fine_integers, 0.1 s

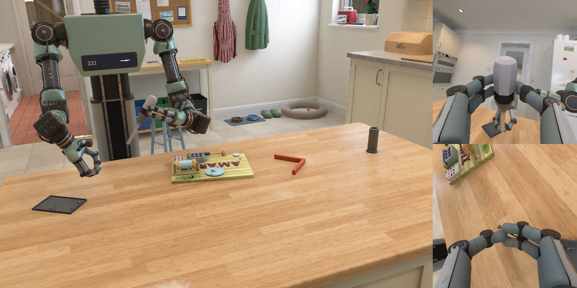R 516 -112 78, -10 55 -83, 85 -39 -36, 0, tips 0 -5 129, 12 4 130, -12 3 130. L 497 91 277, 25 -88 41, -97 -22 10, 27, tips 0 22 144, 12 -22 146, -12 -22 146. Base. Camera 1845 -94 617, -89 29 -34, 32 95 -4
51602,-11174,7809,-22264,-12888,-2691,0,0,-492,12869,1151,372,13005,-1151,336,12981,49654,9141,27740,10651,-7166,15199,2729,0,2196,14432,1151,-2248,14629,-1152,-2237,14630,0,0,0

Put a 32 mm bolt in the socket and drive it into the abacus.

52231,-15667,6151,-22843,-15935,-1868,0,0,-243,12714,1152,121,12861,-1152,107,12856,49620,9154,27814,10634,-7160,15205,1253,0,-904,12930,1152,229,13668,-1151,282,13612,4,0,-1
